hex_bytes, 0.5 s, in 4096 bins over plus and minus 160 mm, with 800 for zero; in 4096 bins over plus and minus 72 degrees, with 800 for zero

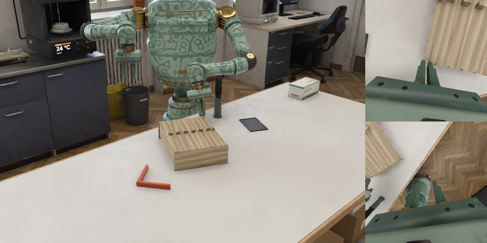R -249 542 1721, 0 100 0, -100 0 -1, 32. L 93 733 1718, 15 93 -34, -96 6 -26, 6. Base. Camera 834, 0 41 91, 100 0 0

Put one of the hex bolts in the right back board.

800800800800800800B5D8018008008037F9804CEA800800800
